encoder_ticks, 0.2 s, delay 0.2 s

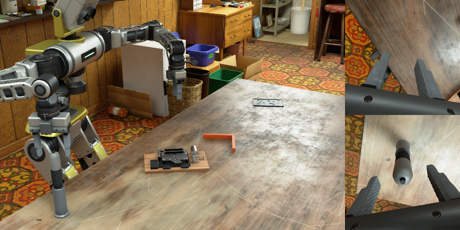R joints 93 113 -83 120 -86 99 -97, 235 -485 221, 0 0 -100, 97 26 0, 75. L joints 88 65 -92 119 -93 87 89, 380 263 154, 0 0 -100, 58 -82 0, 41. Torso joints 391. Base. Camera 986 -1554 853, -30 87 -38, 95 32 -2
3107,3333,1105,3418,1072,3179,939,75,3045,2787,1004,3399,992,3039,3062,41,391,0,0,2048

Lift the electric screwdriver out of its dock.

3063,3344,1019,3427,1022,3059,934,75,3045,2787,1004,3399,993,3039,3062,41,391,0,0,2048
